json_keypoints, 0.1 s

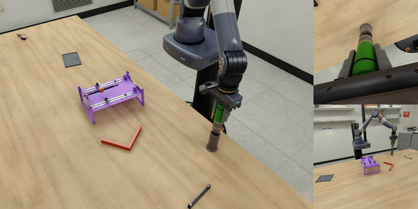R 341 475 191, 0 0 -100, -13 -99 0, 37. Base. Camera 931 858 842, -45 -59 -67, -79 61 1
{"arm": {"points": [341.8, 475.8, 310.8, 345.0, 503.4, 190.6, 337.8, 447.1, 190.9]}, "base": [0.0, 0.0, 0.000]}

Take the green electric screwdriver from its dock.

{"arm": {"points": [341.9, 476.9, 351.9, 342.8, 486.5, 231.9, 340.3, 466.4, 232.0]}}
